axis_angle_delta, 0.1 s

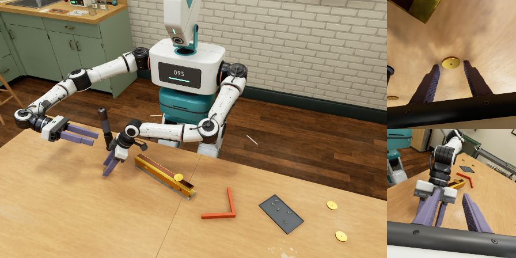R 520 -221 208, -27 91 -32, 90 36 26, 50. L 502 -214 18, 30 -49 -82, 86 52 0, 54. Base. Camera 1102 401 895, -73 -25 -64, -34 94 2

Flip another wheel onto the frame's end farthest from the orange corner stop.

right position: 0.0 0.0 0.0; rotation: -0.87 0.48 0.11 0.3
left position: 0.0 0.0 0.0; gripper: 1.4
base: 0.0 0.0 0.0
